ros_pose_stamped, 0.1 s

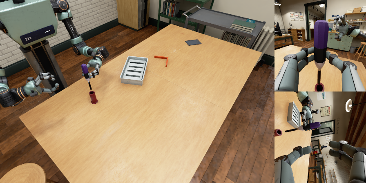R 584 -155 314, 35 94 4, 11 -8 99, 40, tips 0 -29 129, 12 28 131, -12 28 131. L 594 18 250, 40 -91 -5, -92 -40 -2, 24, tips 0 21 145, 12 -21 146, -12 -21 146. Base. Camera 1317 -348 877, -45 52 -72, 76 65 -1
right_pose: {position: {x: 0.5840, y: -0.1552, z: 0.3140}, orientation: {x: 0.169, y: 0.673, z: 0.716, w: 0.081}}
right_gripper: {position: 0.0401}
right_thumb: {thumb_x: 0.0000, thumb_y: -0.0292, thumb_z: 0.1292}
right_index: {index_x: 0.0115, index_y: 0.0279, index_z: 0.1305}
right_middle: {middle_x: -0.0115, middle_y: 0.0281, middle_z: 0.1307}
left_pose: {position: {x: 0.5944, y: 0.0185, z: 0.2497}, orientation: {x: 0.603, y: -0.403, z: 0.581, w: 0.370}}
left_gripper: {position: 0.0243}
left_thumb: {thumb_x: 0.0000, thumb_y: 0.0206, thumb_z: 0.1454}
left_index: {index_x: 0.0115, index_y: -0.0209, index_z: 0.1461}
left_middle: {middle_x: -0.0115, middle_y: -0.0206, middle_z: 0.1459}
base: {forward: 0.0000, left: 0.0000, turn_left: 0.000}

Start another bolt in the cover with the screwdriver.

right_pose: {position: {x: 0.5836, y: -0.1554, z: 0.3142}, orientation: {x: 0.169, y: 0.672, z: 0.716, w: 0.081}}
right_gripper: {position: 0.0406}
right_thumb: {thumb_x: 0.0000, thumb_y: -0.0292, thumb_z: 0.1291}
right_middle: {middle_x: -0.0115, middle_y: 0.0282, middle_z: 0.1306}
left_pose: {position: {x: 0.5945, y: 0.0184, z: 0.2588}, orientation: {x: 0.587, y: -0.410, z: 0.597, w: 0.361}}
left_gripper: {position: 0.0098}
left_thumb: {thumb_x: 0.0000, thumb_y: -0.0025, thumb_z: 0.1361}
left_index: {index_x: 0.0115, index_y: -0.0031, index_z: 0.1393}
left_middle: {middle_x: -0.0115, middle_y: -0.0027, middle_z: 0.1390}
